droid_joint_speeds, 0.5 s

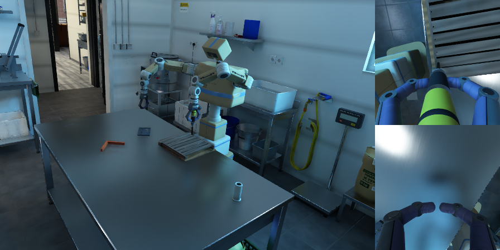R joints 105 56 -127 80 -66 12 -76, 397 -491 90, 0 1 -100, -99 -17 0, 6, tips 0 -12 130, 0 11 130. L joints 116 -3 -127 89 -54 26 -10, 398 90 152, -1 4 -100, 98 -20 -2, 25, tips 0 22 130, 0 -19 130. Torso joints 492. Base. Camera 1903 1339 894, -70 -61 -37, -67 74 7

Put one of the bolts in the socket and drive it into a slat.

[0.00, 0.00, 0.00, 0.00, 0.00, 0.00, 0.00, 0.95, 0.000, 0.000, 0.000, 0.000, 0.000, 0.000, -0.01, 0.00, 0.00, 0.00, 0.00, 0.00, 0.00, 0.92, 0.000, 0.000, 0.000, 0.000, 0.000, 0.000, 0.000, 0.000, 0.000, 0.000]
